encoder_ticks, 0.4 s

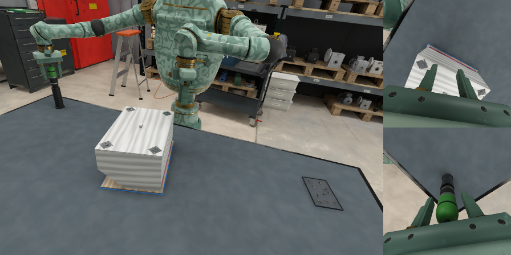R joints 57 53 -46 64 101 -111 -40, 514 -491 176, -1 0 -100, 98 -20 -1, 58. L joints 79 54 -77 110 120 -115 48, 443 260 262, 0 0 -100, 70 71 0, 42. Torso joints 384. Base. Camera 1065 654 574, -76 -42 -51, -53 84 10
2698,2647,1521,2773,3201,789,1589,58,2951,2664,1177,3300,3409,743,2591,42,384,0,0,2048

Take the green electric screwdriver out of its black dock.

2698,2646,1522,2771,3198,790,1587,18,2951,2664,1177,3300,3409,743,2590,42,384,0,0,2048
